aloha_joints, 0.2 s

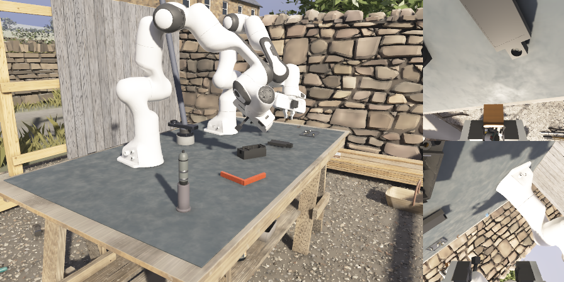R joints -15 15 37 132 50 72 86, 417 -62 201, -57 65 -50, -76 -18 63, 35. L joints 2 -2 9 152 49 27 -64, 493 266 167, 13 -36 -92, 54 81 -24, 14. Camera 1057 -1378 490, -52 81 -27, 84 54 2
[0.036, -0.042, 0.157, 2.648, 0.847, 0.464, -1.109, 0.18, -0.255, 0.256, 0.638, 2.302, 0.881, 1.252, 1.497, 0.43]

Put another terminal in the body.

[0.067, -0.055, 0.186, 2.633, 0.981, 0.478, -0.864, 0.12, -0.285, 0.267, 0.630, 2.311, 0.997, 1.293, 1.550, 0.37]
